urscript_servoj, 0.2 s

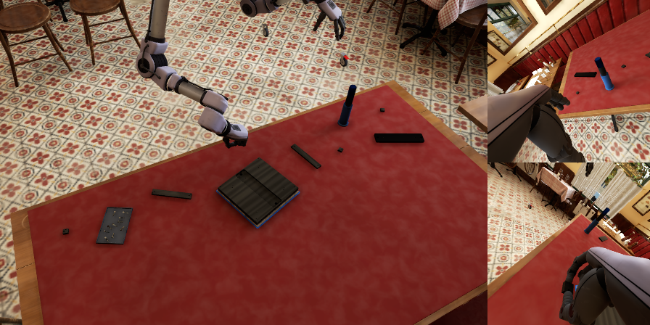R joints -7 27 95 61 -69 -66, 380 -337 73, 1 0 -100, 49 87 1, 5, tips 15 31 108, 22 58 109, 5 45 62, -12 43 55, -28 40 51. L joints -1 6 127 5 -89 4, 440 288 274, 0 -1 -100, -100 0 0, 96, tips 15 12 123, 26 -105 124, 5 -106 125, -16 -106 122, -40 -102 103. Torso joints 589. Base. Camera 976 -1175 1205, -35 53 -77, 83 56 0
servoj([-0.1193, 0.4770, 1.6504, 1.0608, -1.2094, -1.1547]) # right
rq_move(240) # right
set_thumb([0.015, 0.031, 0.108]) # right
set_index([0.022, 0.058, 0.109]) # right
set_middle([0.005, 0.045, 0.062]) # right
set_ring([-0.012, 0.043, 0.055]) # right
set_little([-0.028, 0.040, 0.051]) # right
servoj([-0.0140, 0.1084, 2.2193, 0.0867, -1.5566, 0.0662]) # left
rq_move(0) # left
set_thumb([0.015, 0.012, 0.123]) # left
set_index([0.026, -0.105, 0.124]) # left
set_middle([0.005, -0.106, 0.125]) # left
set_ring([-0.016, -0.106, 0.122]) # left
set_little([-0.040, -0.102, 0.103]) # left
set_torso([0.589])
set_base([0.000, 0.000, 0.0000])

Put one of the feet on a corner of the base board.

servoj([-0.1628, 0.5316, 1.6469, 1.0482, -1.0328, -0.9548]) # right
rq_move(255) # right
set_thumb([0.017, 0.044, 0.102]) # right
set_index([0.021, 0.046, 0.102]) # right
set_middle([0.005, 0.045, 0.063]) # right
set_little([-0.027, 0.040, 0.051]) # right
servoj([-0.0140, 0.1075, 2.2191, 0.0847, -1.5563, 0.0657]) # left
